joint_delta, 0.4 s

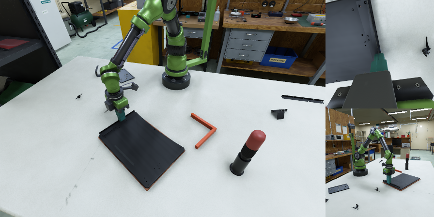R joints 44 36 -30 106 10 51 -28, 158 -387 34, -1 -1 -100, -95 -31 1, 0. Camera 678 -441 542, -65 33 -69, 47 88 -2

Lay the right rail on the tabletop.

R502505503501504494500503
